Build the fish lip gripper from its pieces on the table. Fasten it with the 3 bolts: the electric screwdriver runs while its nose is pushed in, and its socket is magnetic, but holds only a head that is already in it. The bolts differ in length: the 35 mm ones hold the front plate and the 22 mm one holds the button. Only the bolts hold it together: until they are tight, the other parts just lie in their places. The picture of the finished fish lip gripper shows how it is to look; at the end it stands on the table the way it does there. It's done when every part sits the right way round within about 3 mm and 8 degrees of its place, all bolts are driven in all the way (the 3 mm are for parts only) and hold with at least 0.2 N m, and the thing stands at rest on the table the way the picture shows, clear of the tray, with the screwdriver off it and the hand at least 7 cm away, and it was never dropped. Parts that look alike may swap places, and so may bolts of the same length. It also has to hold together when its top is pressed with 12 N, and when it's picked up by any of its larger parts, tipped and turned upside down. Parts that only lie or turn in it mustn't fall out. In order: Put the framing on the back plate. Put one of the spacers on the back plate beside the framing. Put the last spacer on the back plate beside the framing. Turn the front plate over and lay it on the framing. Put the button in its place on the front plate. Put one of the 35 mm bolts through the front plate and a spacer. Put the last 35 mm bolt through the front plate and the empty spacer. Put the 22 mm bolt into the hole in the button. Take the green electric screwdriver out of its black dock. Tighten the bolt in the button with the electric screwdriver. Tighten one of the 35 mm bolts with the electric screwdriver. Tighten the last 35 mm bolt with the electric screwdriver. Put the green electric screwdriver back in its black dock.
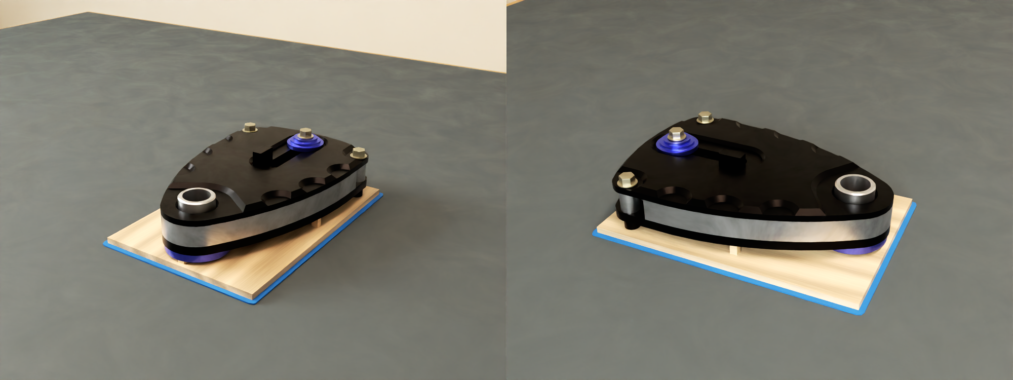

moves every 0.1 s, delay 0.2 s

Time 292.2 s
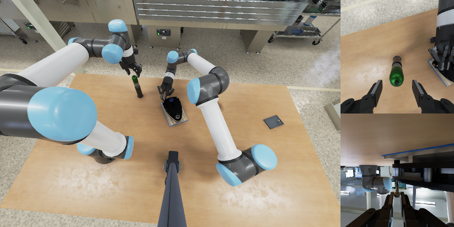C562 R489691384476513404597500476013 L443654404500600501594500465060

R500505500
R500505500
R499505500
R499506500
R500504500
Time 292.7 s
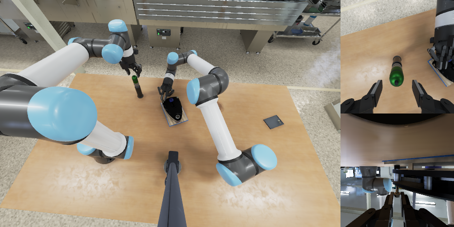C561 R488693385477513403597500477013 L442654405500600501594500466060

hold
R500500500
hold
hold
R500500500500500500514
R500500500500500500508
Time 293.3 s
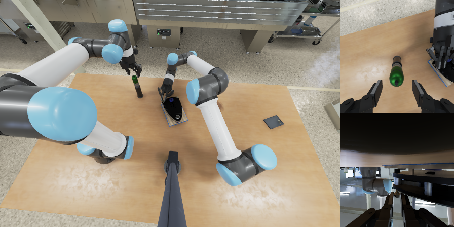C561 R488695385477513404597500477013 L442654405500600501594500466060

hold
hold
hold
hold
hold
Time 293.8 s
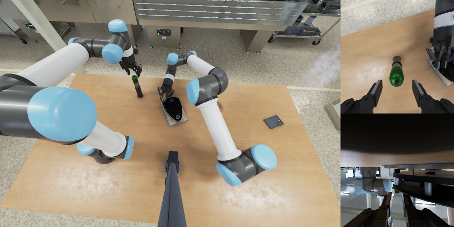C561 R488695385477513404597500477021 L442654405500600501594500466060

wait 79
R500496500
R500485499
R504475499
R517471497501499500500
R532475496501497499515
R543486495502496499500
R550497493503495500500
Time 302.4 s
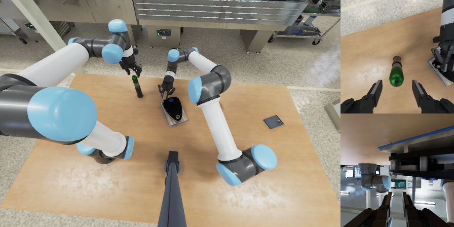C562 R492686383477513404597500476021 L443654404500600501594500465060

R552500492503495500500
R550500491503494499500
R550501492503494499500
R551501493504494499500 L500500500
R552501492504494499500
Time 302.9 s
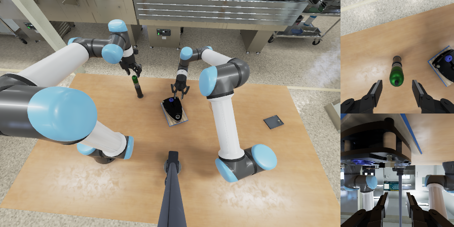C562 R518682378484517403599500484036 L443654404500600501594500465060

R551500492503494500500
R552501492503494500500
R551502492504494500500
R552503492504494499500
R552503492503494499500
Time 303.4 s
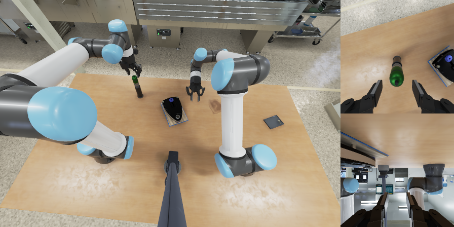C562 R546683373493522403600500493036 L443654404500600501594500465060

R551503492503494500500
R551502493504494500500
R553502492504494500500
R553501492503494500500
R550500493503494500500
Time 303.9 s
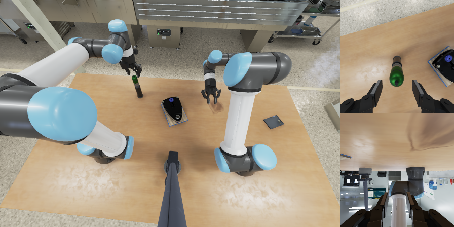C562 R574684368502527404600500502036 L443654404500600501594500465060

R551500494504494500500
R551501493503494500500
R553501491503494500500
R552501492503494500500
R552500494503493500500
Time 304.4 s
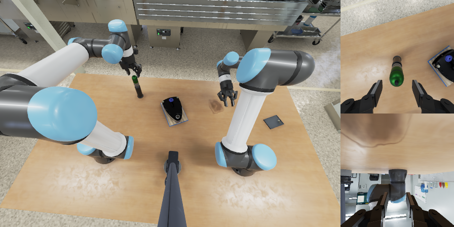C561 R602685366511532406599500511036 L442654405500600501594500466060

R551501494503493500500
R551501494503494500500
R551502493503494500500
R551502492503494500500
R551502492503494500500
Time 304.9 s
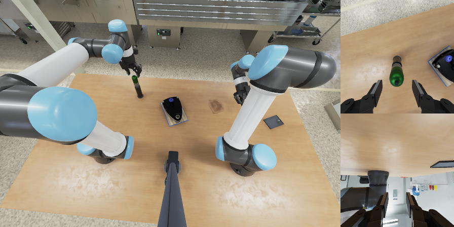C561 R630685362519537409598500521036 L442654405500600501594500466060

R551502492503494500500
R550502492503494500500
R551502492503494500500
R552502493503494500500
R550503493503494501500
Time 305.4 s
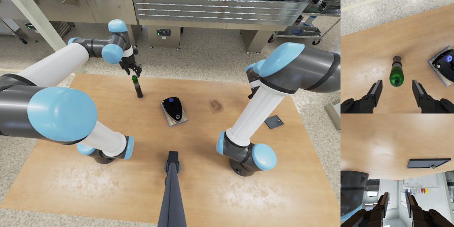C562 R658686354526542413596500529036 L443654404500600501594500465060

R548506494503494501500
R542512495502495500500
R529520496501496500500
R517525498
R508524500
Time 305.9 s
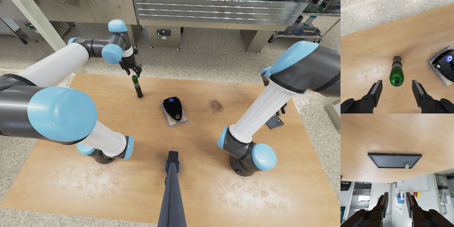C561 R684689353533547418593500537036 L442654405500600501594500466060

R503518500
R501509501
hold
R500500500501499500500
hold
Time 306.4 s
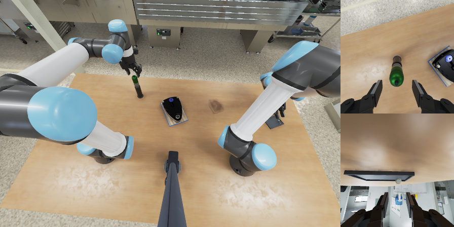C562 R689700349534547418592500538036 L443654404500600501594500465060

hold
hold
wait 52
R500502500500500500483
R502507496500501500500
R504511493500502500500
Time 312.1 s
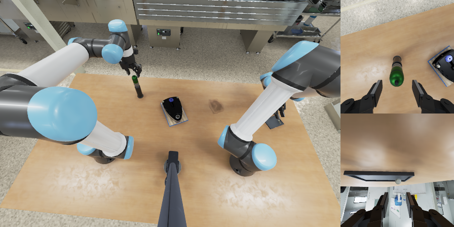C561 R689700353535548419592500540036 L442654405500600501594500466060

R505512493500502500500
R503511495
R501510497
R500507499
R500504500
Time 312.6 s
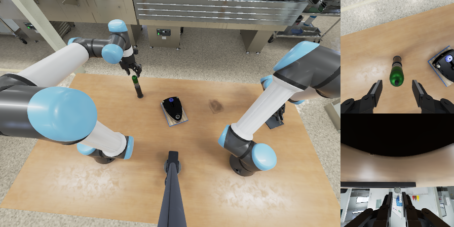C562 R691705347532548418593500537019 L443654404500600501594500465060

hold
hold
R500500500500501500490
R500500500500501500490
R500501500500500500493
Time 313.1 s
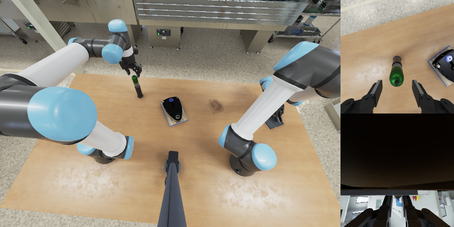C561 R691707350533547419593500538019 L442654405500600501594500466060

R500500500500500500493
R500500500500500500493
hold
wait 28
R500494500
R500482501
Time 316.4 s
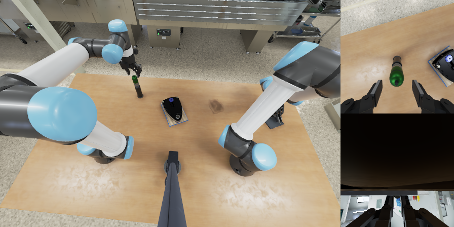C561 R691707350533547418593500537013 L442654405500600501594500466060

R496471502501500500500
R489463502502500501500
R477465504504500502500
R464474507507500503500
R455486508509499504500
